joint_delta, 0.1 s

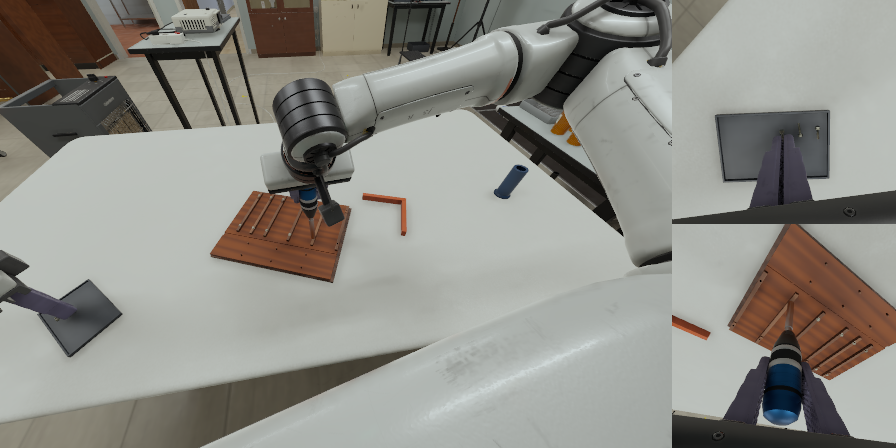R joints 106 29 -100 117 -111 84 -83, 496 -90 166, 53 -5 -85, 10 100 0, 37. L joints 51 61 -47 83 71 -96 -31, 482 445 26, 0 0 -100, 72 69 0, 2. Torso joints 287. Base. Head -20 50. Camera 142 -26 492, 60 -22 -77, -34 -94 0

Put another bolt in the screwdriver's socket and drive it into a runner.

R501498500507498505507490 L500500500500500500500498 B500500500
